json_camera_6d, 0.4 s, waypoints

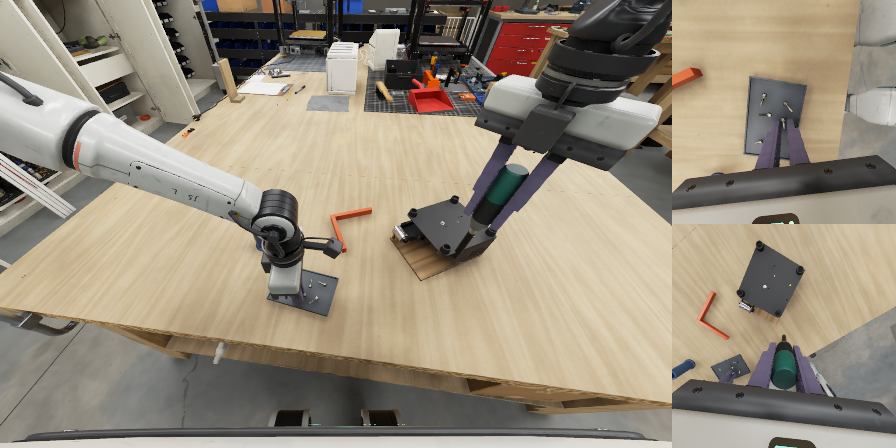R 228 -17 340, 0 67 75, 67 56 -50, 30. L -87 161 516, 0 67 74, 3 74 -67, 12. Base. Head 0 48. Camera 507, 0 -67 -74
{"right": {"position": [0.228, -0.017, 0.340], "rotation": [0.745, -0.495, 0.447, 0.667, 0.557, -0.495], "gripper": 0.030}, "left": {"position": [-0.087, 0.161, 0.516], "rotation": [1.000, -0.018, 0.019, 0.026, 0.744, -0.668], "gripper": 0.012}, "base": [0.000, 0.000, 0.000], "head": [-0.002, 0.838]}

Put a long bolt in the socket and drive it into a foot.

{"right": {"position": [0.227, -0.018, 0.340], "rotation": [0.745, -0.495, 0.446, 0.667, 0.556, -0.496], "gripper": 0.000}, "left": {"position": [-0.087, 0.162, 0.517], "rotation": [1.000, -0.019, 0.019, 0.027, 0.744, -0.668], "gripper": 0.000}, "base": [0.000, 0.000, 0.000], "head": [-0.001, 0.838]}
